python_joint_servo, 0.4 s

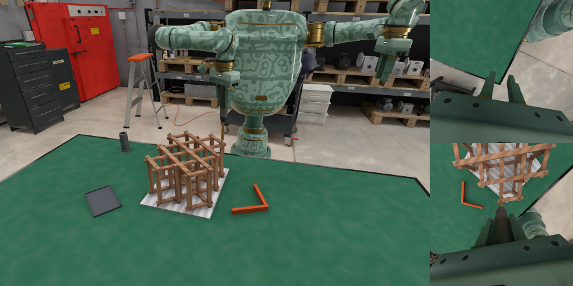R joints 94 45 -90 108 -123 109 -101, 437 -195 333, -2 2 -100, -78 -63 0, 34. L joints 109 58 -90 96 145 -127 -8, 465 335 447, 0 0 -100, -100 5 0, 26. Torso joints 420. Base. Camera 1309 -237 628, -88 1 -47, 0 100 2
right.servo_j([1.637, 0.791, -1.569, 1.892, -2.154, 1.898, -1.763])
right.gripper.move(0.034)
left.servo_j([1.907, 1.007, -1.576, 1.671, 2.528, -2.221, -0.143])
left.gripper.move(0.026)
torso.move(0.420)
base.move(0.000, 0.000, 0.000)

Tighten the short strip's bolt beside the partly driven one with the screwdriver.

right.servo_j([1.660, 0.801, -1.565, 1.902, -2.142, 1.918, -1.772])
right.gripper.move(0.024)
left.servo_j([1.906, 1.008, -1.576, 1.673, 2.527, -2.220, -0.143])
